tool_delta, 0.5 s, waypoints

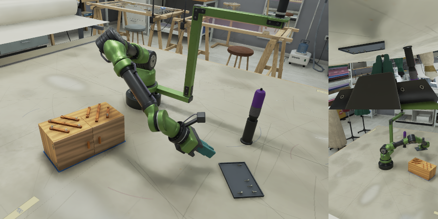R 181 521 630, 79 60 15, -18 0 98, 6. Camera 1348, 3 51 86, 100 -6 0

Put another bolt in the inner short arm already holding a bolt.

R543547385541535543494
